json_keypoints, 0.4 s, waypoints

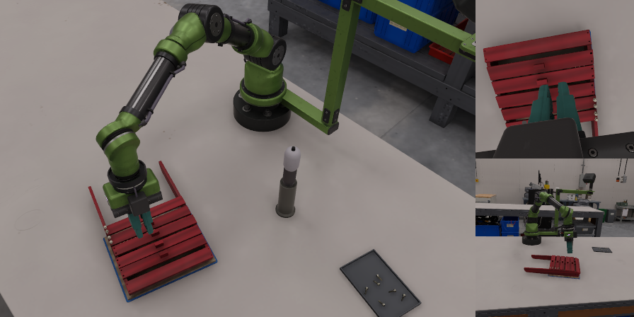R 529 200 133, 4 14 -99, 97 -24 1, 11. Camera 744 731 910, -45 -51 -73, -75 67 0
{"arm": {"points": [523.5, 182.5, 251.7, 513.7, 203.1, 132.9, 543.5, 195.9, 133.1]}}

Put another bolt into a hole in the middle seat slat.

{"arm": {"points": [425.8, 310.1, 230.3, 419.3, 335.3, 112.1, 449.3, 329.2, 113.1]}}
